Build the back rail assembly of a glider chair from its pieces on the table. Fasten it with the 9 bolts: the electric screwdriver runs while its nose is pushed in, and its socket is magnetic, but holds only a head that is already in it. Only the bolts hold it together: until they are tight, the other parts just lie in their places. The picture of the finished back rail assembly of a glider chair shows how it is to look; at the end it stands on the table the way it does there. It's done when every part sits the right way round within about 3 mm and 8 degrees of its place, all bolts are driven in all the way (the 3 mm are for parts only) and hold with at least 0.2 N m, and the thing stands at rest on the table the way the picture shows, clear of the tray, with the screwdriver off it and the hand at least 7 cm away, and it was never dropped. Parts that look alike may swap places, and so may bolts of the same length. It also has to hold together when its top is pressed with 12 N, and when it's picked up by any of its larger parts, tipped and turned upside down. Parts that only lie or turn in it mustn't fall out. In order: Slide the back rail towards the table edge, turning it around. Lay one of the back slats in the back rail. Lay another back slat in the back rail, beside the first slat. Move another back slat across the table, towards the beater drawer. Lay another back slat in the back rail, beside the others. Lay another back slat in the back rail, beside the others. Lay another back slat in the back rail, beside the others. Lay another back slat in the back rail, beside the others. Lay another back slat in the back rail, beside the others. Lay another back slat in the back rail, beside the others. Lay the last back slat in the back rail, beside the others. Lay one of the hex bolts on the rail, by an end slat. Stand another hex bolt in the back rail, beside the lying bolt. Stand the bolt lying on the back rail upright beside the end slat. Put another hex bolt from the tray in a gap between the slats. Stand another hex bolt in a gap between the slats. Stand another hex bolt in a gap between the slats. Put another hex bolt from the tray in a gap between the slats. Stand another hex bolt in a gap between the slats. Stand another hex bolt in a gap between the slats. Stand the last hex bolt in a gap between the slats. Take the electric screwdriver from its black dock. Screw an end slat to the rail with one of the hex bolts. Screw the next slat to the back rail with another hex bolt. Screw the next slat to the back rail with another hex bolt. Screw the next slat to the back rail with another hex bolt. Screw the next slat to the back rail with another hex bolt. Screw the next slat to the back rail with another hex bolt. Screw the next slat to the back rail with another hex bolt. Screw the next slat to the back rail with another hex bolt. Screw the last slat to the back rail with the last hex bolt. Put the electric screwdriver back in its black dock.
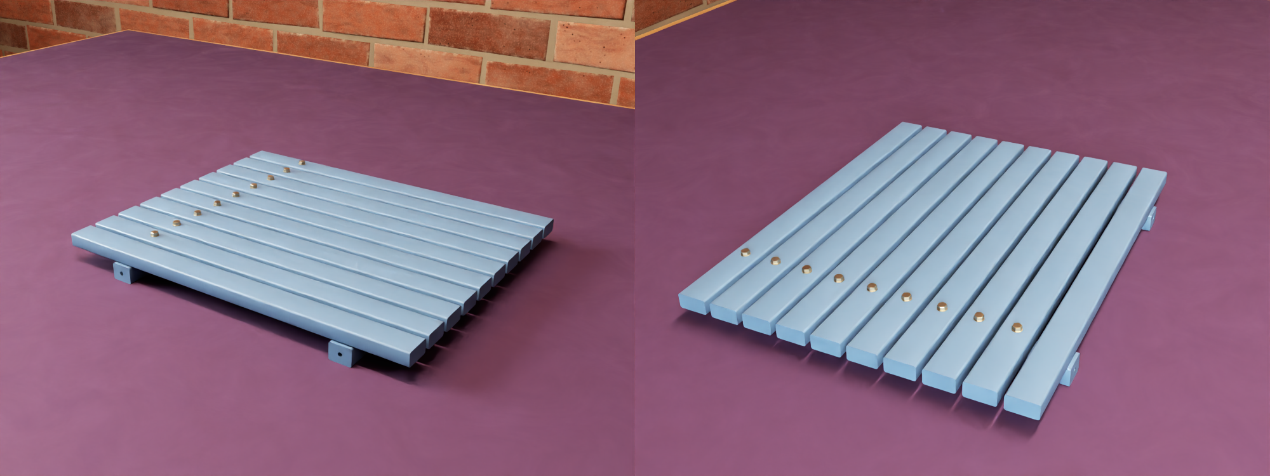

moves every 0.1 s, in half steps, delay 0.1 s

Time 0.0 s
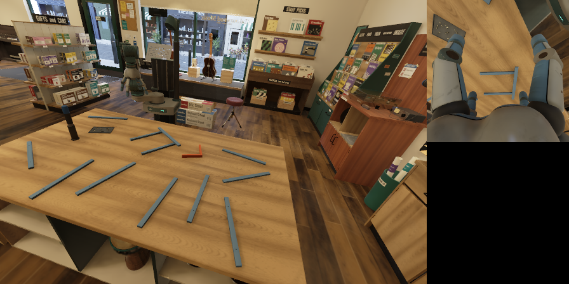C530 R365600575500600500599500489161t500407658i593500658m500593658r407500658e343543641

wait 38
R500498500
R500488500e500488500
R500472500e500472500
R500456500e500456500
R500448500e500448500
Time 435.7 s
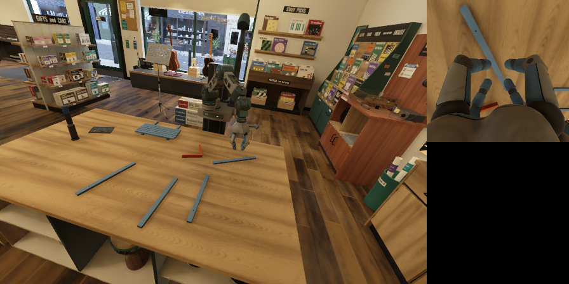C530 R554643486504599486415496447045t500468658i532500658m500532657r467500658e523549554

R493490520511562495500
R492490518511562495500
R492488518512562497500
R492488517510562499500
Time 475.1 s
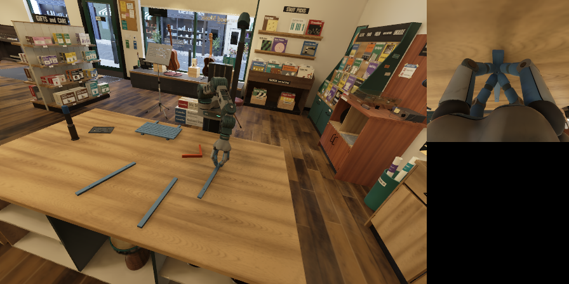C530 R525666467488594467543475413011t500480657i520500657m500510654r489500654e516564546

R526500560
R527502563502502500500
R528504563
R528504563
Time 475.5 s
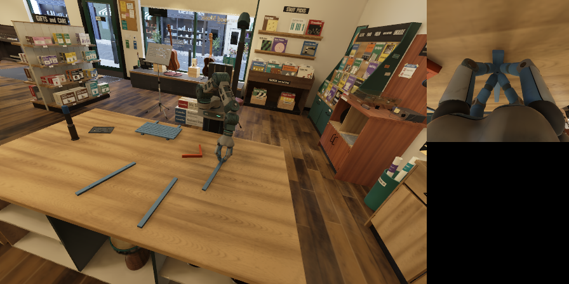C530 R531666480487594467541475412011t500480657i520500657m500510654r489500654e518558552

R529502563
R527502563
R524502562
R522502561
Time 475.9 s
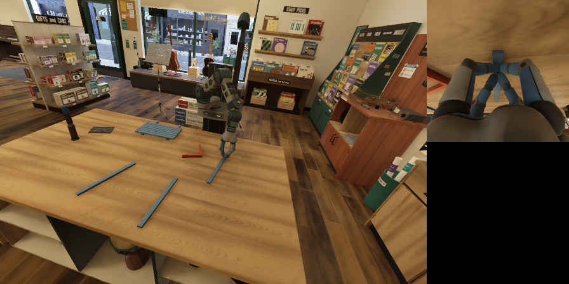C530 R536666491488594468541475412011t500480657i520500657m500510654r489500654e521554557

R521502557e510490531
R519502549
R514504540
R509504527
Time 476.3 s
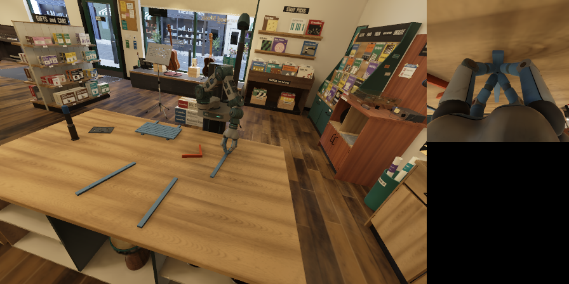C530 R541666504488594467541475412011t500480657i520500657m500510654r489500654e523551565

R504506515i488500494
Rt500503498i494500496m500502500r498500500
Rt500494500i505500499m500514503r487500503
Rt500488500i512500500m500521503r480500503
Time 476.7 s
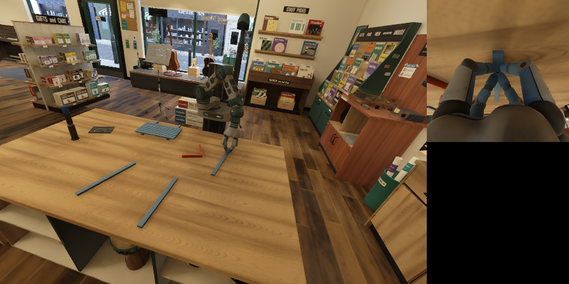C530 R542666506488594467541475412012t500480657i520500657m500511654r488500654e523550566

Rt500487501i514500501m500519503r482500503
Rt500491501i513500502
Rt500497501i506500501
Ri501500500
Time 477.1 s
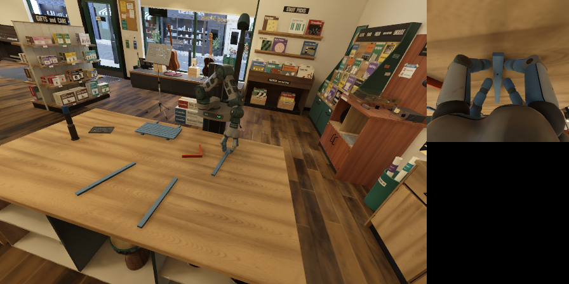C530 R542667507487594468541476412045t500467657i532500657m500531658r469500657e524551565

Rt500501500
Ri499500500
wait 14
R500494500
R500484500
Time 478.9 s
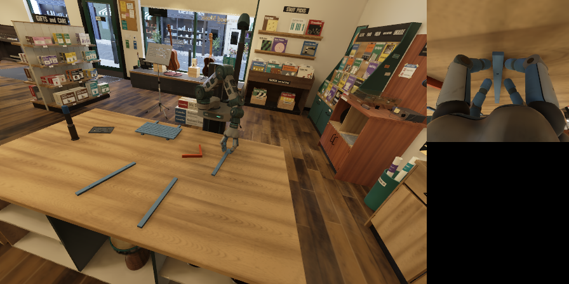C530 R542666507487594468541476412046t500468658i533500657m500532658r467500658e523551565

R498468500
R496452501500498502500
R497444495502492501500
R498446486507482504500
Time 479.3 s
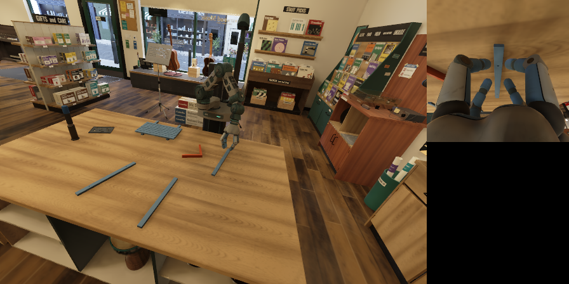C530 R541659507487594468543476413046t500468658i533500657m500533658r467500658e521547568

R497456474510470508500
R499468465515456511500
R498478461519446512500
R495480458519440510500
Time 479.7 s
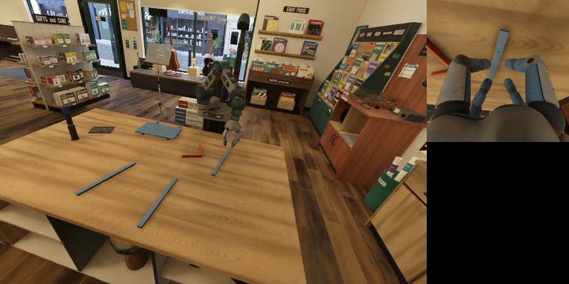C530 R541650500490596475569489429046t500468658i533500657m500533658r467500658e517545566

R495480458518438508500
R495480458516438506500
R497480457516438506500
R495480458516438504500
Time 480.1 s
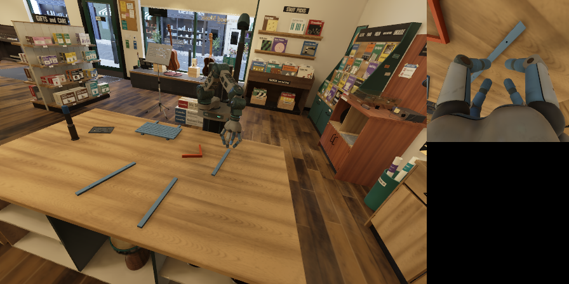C530 R540646492494598483592499461046t500468658i533500657m500533658r467500658e516548561

R495480458515438502500
R495480458515438502500
R495482458515440500500
R496482462514442498500
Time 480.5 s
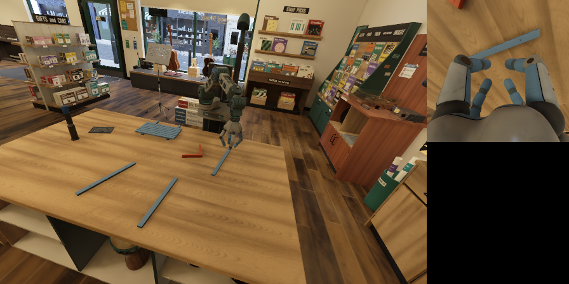C530 R540641483497600495599503512046t500468658i533500657m500533658r467500658e516555551

R496484468510452498500
R498490478505466497500
R499496488503482497500
hold
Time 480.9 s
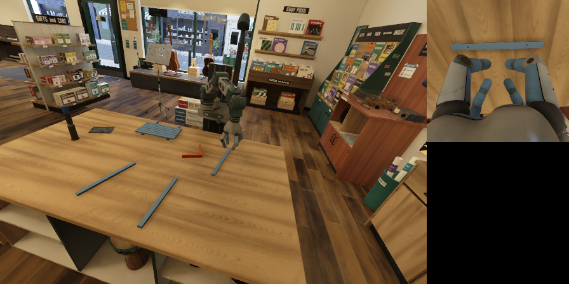C530 R539639478500600500592500538046t500468658i533500657m500533658r467500658e517560545

hold
R500498500498500500500
hold
hold
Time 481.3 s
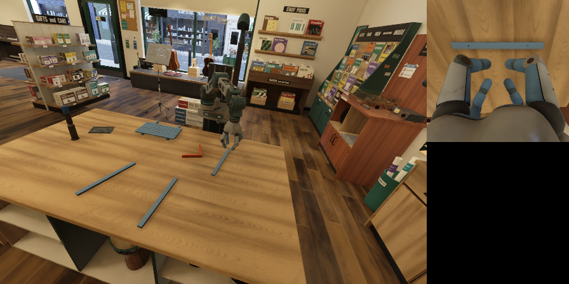C530 R539638477500600500592500539046t500468658i533500657m500533658r467500658e517560545

hold
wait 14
R498504500t500491500i509500500m500509500r491500500
R493508504t500479500i521500500m500521500r479500500
R483518506t500471501i531500500m500531500r469500500
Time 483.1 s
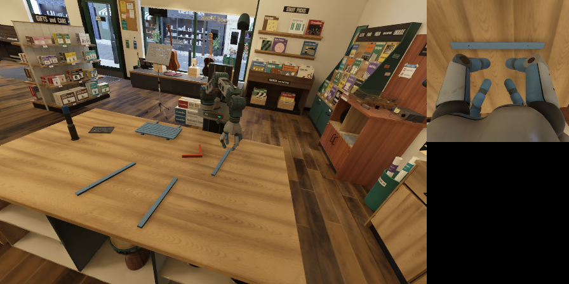C530 R538639478500600500592500538064t500458658i541500658m500541658r459500658e516560545

R474528511t500465500i536500500m500536500r464500500
R464538513t500463499i538500499m500539499r462500499
R460542514t500470498i526500500m500526500r474500500
R456544515t500483499i516500500m500518499r483500499
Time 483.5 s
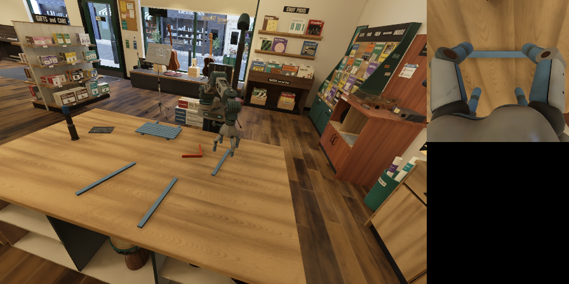C530 R532647480500600500592500538152t500413658i584500658m500584659r416500658e512559546

R457546517i510500499m500509499r490500499
R457546517
R459544519e470510504
R463542518m500501500
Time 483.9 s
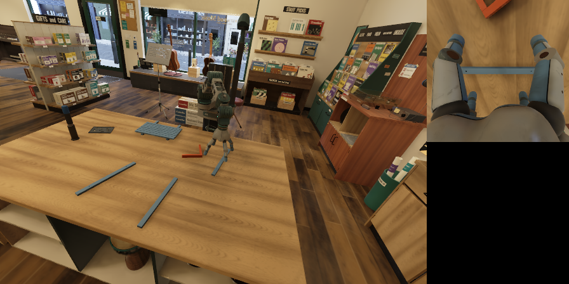C530 R523657484500600500592500539161t500406658i593500657m500593658r407500657e506560547

R467540515
R476538510
R487532505
R495524503
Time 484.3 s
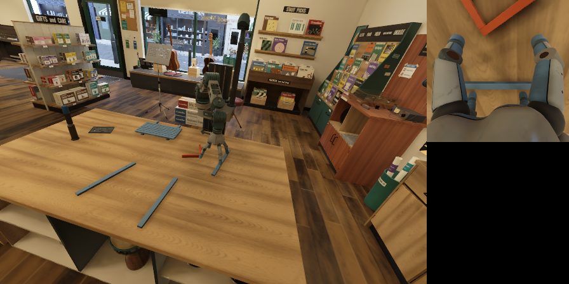C530 R517665486500600500592500539161t500406658i593500657m500594658r406500657e502562546

R498516500
R500510500
hold
R500504500
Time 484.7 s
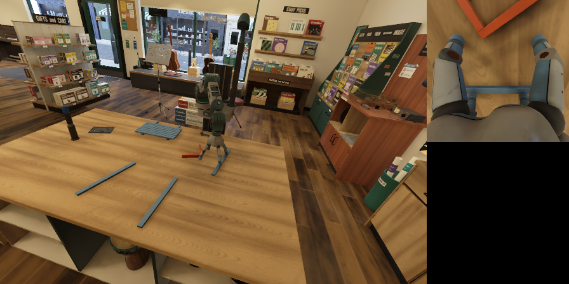C530 R517667486500600499592500539161t500406658i593500657m500594657r406500657e502563546

hold
Rm500499500
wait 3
Rm500498501
R500504500r501500500
R500508500
R505512497
R515516494
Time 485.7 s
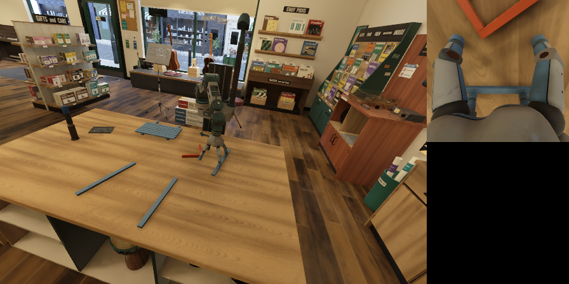C530 R517667486501600499592499539161t500406658i593500657m500595657r406500657e502564546

R524518490m500497501
R528520489r501500501
R526512489
R530496488m500498501
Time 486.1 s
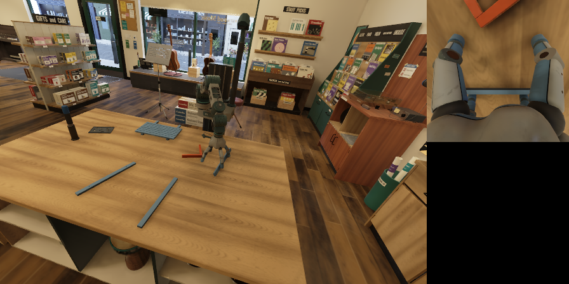C530 R521669484501600499592499539161t500406657i594500657m500594657r406500657e505566544

R547486482i499500501
R560476476m500501500r499500500
R564468475500510500500r499500500
R558468477500524500500
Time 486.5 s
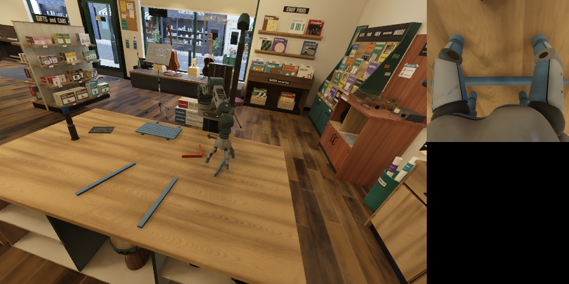C530 R532666480500600500593500538161t500406658i594500657m500593658r407500658e514568541

R552476478500532500500
R549488481500534500500
R543496483500534500500
R535498485500534500500
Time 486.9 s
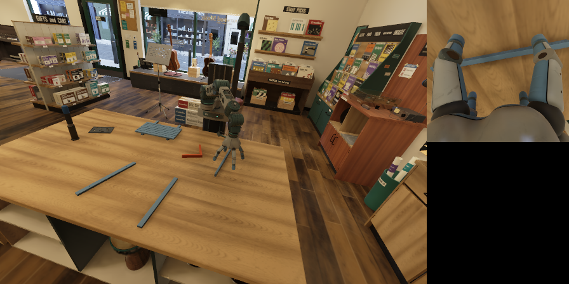C530 R542662476500600500598500518161t500406658i594500658m500593658r406500658e520570540

R526502487500534500500
R522508490500534500500
R517512494500536500500
R511514495500534500500
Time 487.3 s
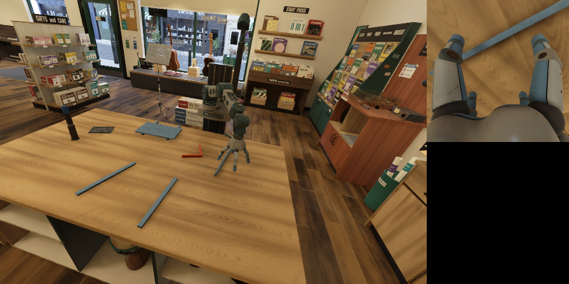C530 R549663473500600500599500489161t500406658i594500658m500593658r406500658e526575537

R503514497500534500500
R503512497498534500500
R505508497498526500500
R509504496
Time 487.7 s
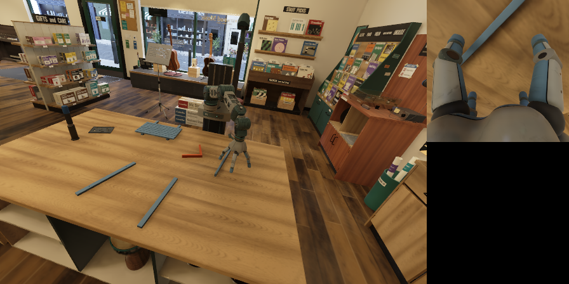C530 R550665472500600500593500464161t500406658i594500658m500593658r406500658e528576537

R511500495
R513500495
R513500495
R515500494
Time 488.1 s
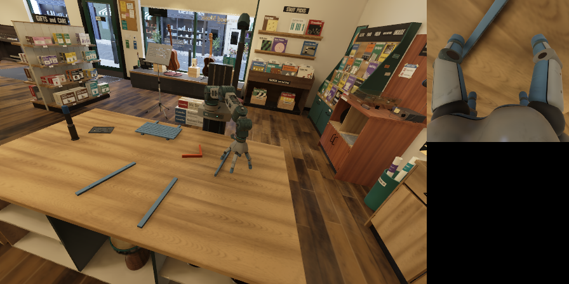C530 R553666471500600500592500462161t500406658i594500658m500593658r406500658e530578536

R515500494
R513500495
R512496497
R508494498
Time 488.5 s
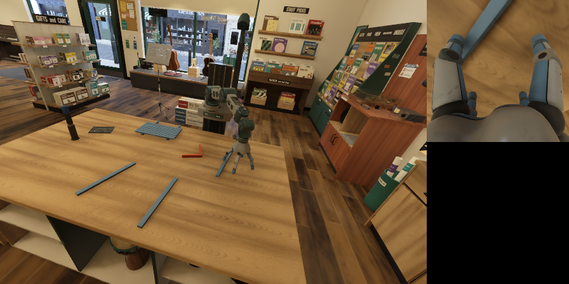C530 R556665470500600500593500462161t500406658i594500658m500593658r406500658e532581535

R505484497
R501474498t500501500i499500500m500499500r502500500
R496472501500494500500t500512500i488500500m500488500r512500500
R490478502500484500500
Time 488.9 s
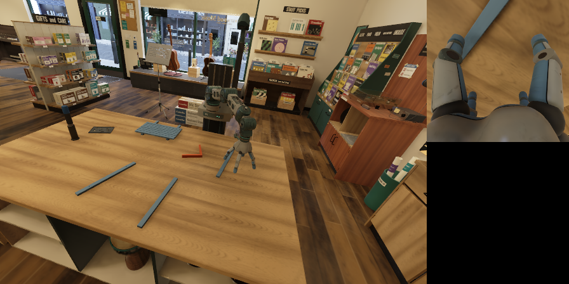C530 R557662470500600500593500462161t500407658i593500658m500593658r407500658e533580536

R488486503500476500500t500511499i490500499m500490499r510500499
R487488505500474500500t500511499i490500499m500490499r510500499
R487486505500474500500t500511500i489500500m500489500r511500500
R487486505502474500500t500512500i488500500m500488500r511500500
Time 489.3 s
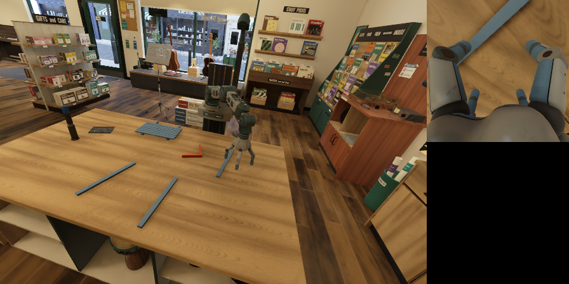C530 R554659470500600499597500477138t500422657i580500658m500579658r421500658e530576537

R486486503502474500500t500513500i488500500m500488500r512500500
R487486505500474500500t500512500i489500500m500489500r511500500
R489488507500474500500t500512500i488500500m500488500r511500500
R491488504500474500500t500512500i488500500m500488500r511500500
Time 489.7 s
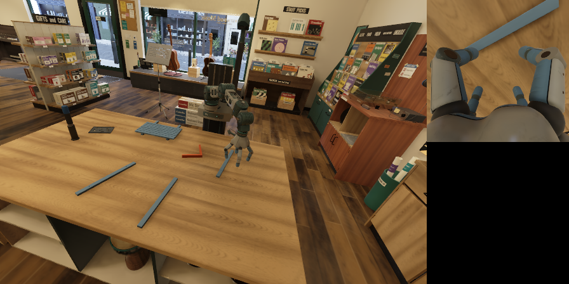C530 R551655472500600500600500499104t500440657i564500658m500563658r436500658e527573538

R493490504500474500500t500512500i488500500m500488500r512500500e489498505
R491490506500474500500t500512500i488500500m500488500r512500500
R491492506500474500500t500512500i488500500m500488500r512500500
R495494503500474500500t500512500i488500500m500488500r512500500
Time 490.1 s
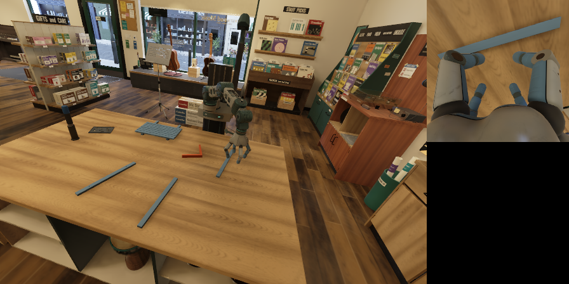C530 R550653473500600500598500518075t500455658i549500658m500549658r450500658e525571539

R496496501500474500500t500507500i487500500m500487500r513500500
R496496501500474500500t500505500i488500500m500489500r512500500
R496498501500482500500t500503500i494500500m500494500r506500500
Rt500501499i498500499m500498499r502500499
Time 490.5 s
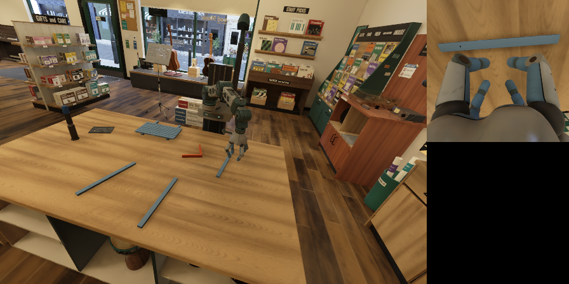C530 R549652473500600500593500537051t500465657i535500658m500535658r464500658e524571539

R500500500t500505499i494500498m500493498r507500498
R500498500500500500500t500508498i489500496m500489496r511500496
Rt500509497i486500495m500486495r514500495
R500500500t500497501i503500501m500504501r497500501
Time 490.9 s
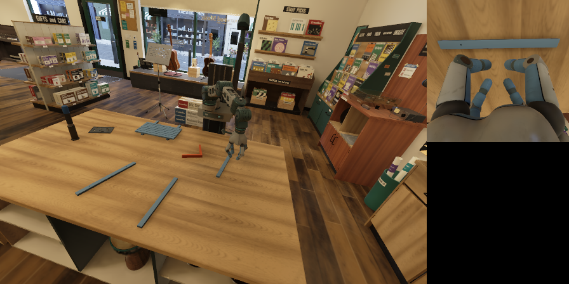C530 R549652473500600500592500538039t500471656i529500656m500529656r470500656e524571539

Ri508500503m500508503r493500503
hold
hold
hold
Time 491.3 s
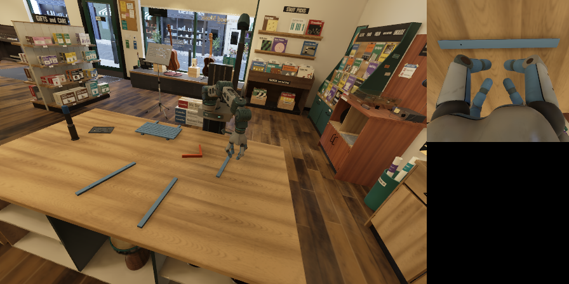C530 R549652473500600500592500538045t500468657i532500657m500532657r468500657e524571539

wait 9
R499502502
R491508504
R480516509
R465528515500498500500
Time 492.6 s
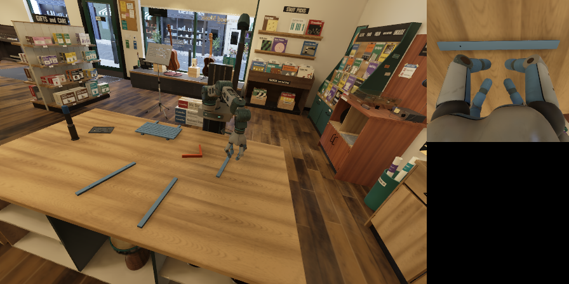C530 R547654474500600500592500538045t500468657i532500657m500532657r468500657e523570540

R455538520
R457540519
R469540514
R482536509
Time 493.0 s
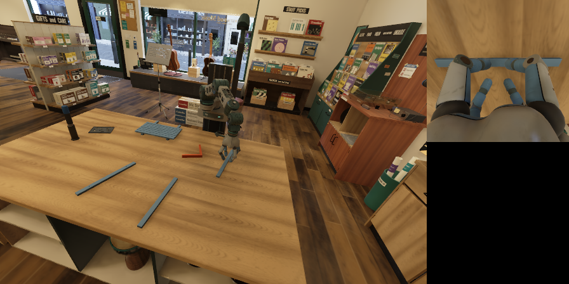C530 R538662478500600500592500539045t500468657i532500657m500532657r468500657e517569541

R491530504
R496518501
R500510500
hold
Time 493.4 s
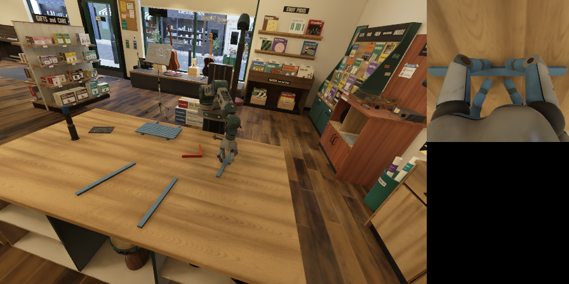C530 R537667478500600500592500539045t500468657i532500657m500532657r468500657e516571540

R500502500
Rt500507500i494500500m500494500r507500500
Rt500511500i489500500m500489500r512500500
Rt500512500i489500500m500488500r512500500
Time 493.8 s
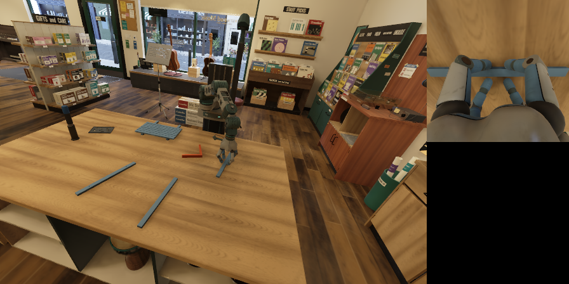C530 R537667478500600500592500539035t500474657i528500657m500527657r473500657e516571540

Rt500512500i488500500m500488500r512500500
Rt500503499i496500498m500496498r505500498
Rt500506497i491500496m500490496r511500495
Rt500507496i491500495m500490495r512500494
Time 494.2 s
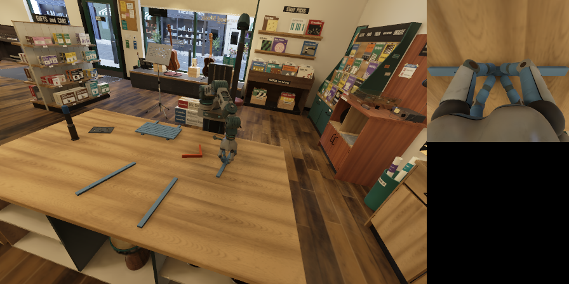C530 R537667478500600499592500539021t500480657i520500657m500520657r480500658e516571540

Ri489500495m500489495r513500494
Rt500508496i488500495m500487494r514500494
Rt500509496i487500494r515500493
Rt500510495i486500493m500485493r516500492
Rt500511495i485500492m500484492r517500491
Rt500512494i483500491m500483491r519500490
Ri482500491m500481491r520500490
Rt500513493i481500490m500480490r521500489
Rt500514493i480500489m500479489r522500488
Rt500515492i479500488m500478488r523500487
Ri478500488m500477487r524500486
Rt500516491i477500487m500476486r525500485
Rt500517491i476500486m500475485r527500485
Ri474500486m500474485r528500484
Rt500518490i473500485m500473484r529500483
Rt500519490i472500484m500472483r530500482
Rt500520489i471500483m500471482r531500481
Ri470500481m500470481r532500480
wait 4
R500496500
R500484500
R498466500
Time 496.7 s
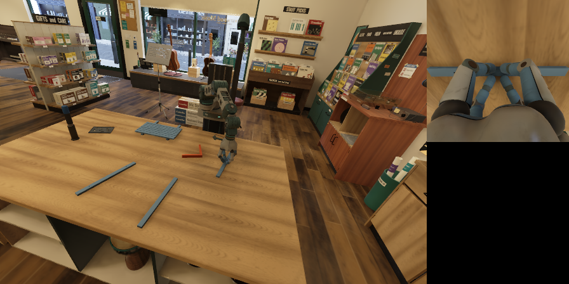C530 R537667478500600500592500539021t500481657i520500657m500520657r480500658e516570540

R497450503
R482450509500504500500
R459460519500510502500
R436474531500516502500
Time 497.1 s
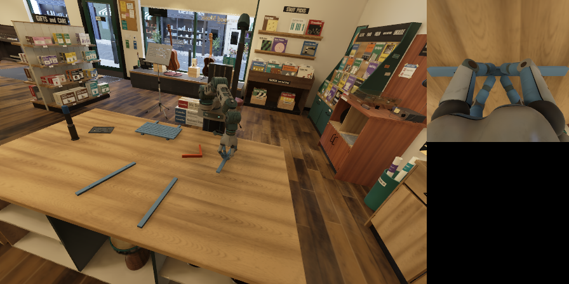C530 R536658479500600500592500538021t500481657i520500657m500520657r480500658e515566543

R418486542500522500500
R407494547502524500500e433466536
R403494548502524500500
R403494548500524502500
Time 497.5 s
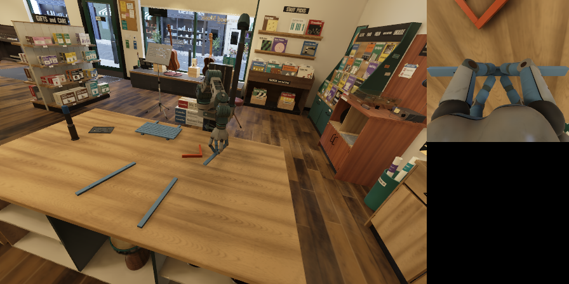C530 R517655488499600500598501522021t500481657i520500657m500520657r480500658e500555552

R408496551500526502500
R409496554502526501500
R410494560502526501500
R413494564500524502500
